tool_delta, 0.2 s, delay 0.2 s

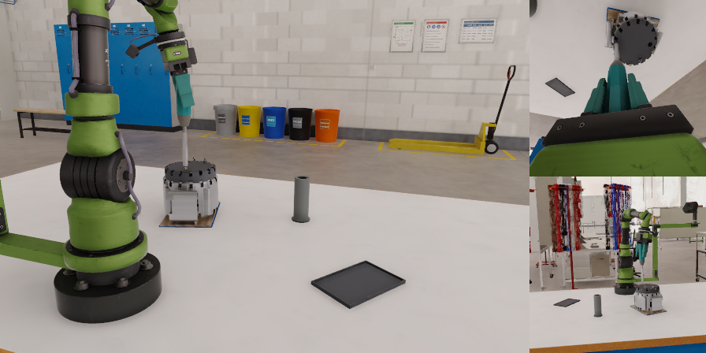R -185 80 970, 20 98 5, -34 2 94, 36. Camera 383, 0 26 97, 100 -1 0

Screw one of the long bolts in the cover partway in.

R501499501500500500464
